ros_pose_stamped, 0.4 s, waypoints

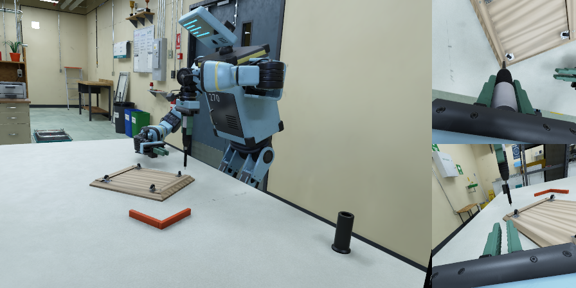R 450 91 78, -17 98 -4, 99 17 0, 12. L 443 279 211, -1 0 -100, 0 -100 0, 31. Base. Camera 1022 1359 419, -54 -81 -20, -84 54 6
right_pose: {position: {x: 0.4501, y: 0.0906, z: 0.0779}, orientation: {x: -0.463, y: -0.552, z: -0.447, w: 0.529}}
right_gripper: {position: 0.0116}
left_pose: {position: {x: 0.4430, y: 0.2786, z: 0.2107}, orientation: {x: -1.000, y: -0.002, z: 0.003, w: 0.001}}
left_gripper: {position: 0.0311}
base: {forward: 0.0000, left: 0.0000, turn_left: 0.000}

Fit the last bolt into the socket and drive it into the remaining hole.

right_pose: {position: {x: 0.4500, y: 0.0908, z: 0.0779}, orientation: {x: -0.463, y: -0.552, z: -0.448, w: 0.529}}
left_pose: {position: {x: 0.4423, y: 0.2792, z: 0.1958}, orientation: {x: -1.000, y: -0.002, z: 0.002, w: 0.001}}
left_gripper: {position: 0.0003}
base: {forward: -0.0001, left: 0.0000, turn_left: 0.000}
